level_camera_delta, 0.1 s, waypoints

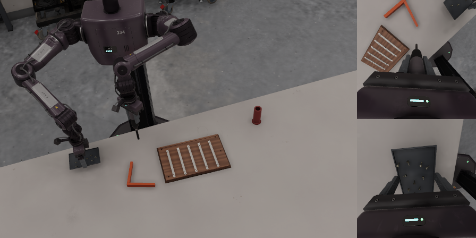R -567 1510 1123, 0 100 -1, -24 1 97, 96. L -292 1298 1169, 0 100 0, -78 0 62, 32. Base. Camera 2324, -5 75 66, 100 7 0

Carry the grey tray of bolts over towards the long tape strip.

R518503513500497500490 L500499500499501500468 B500500500
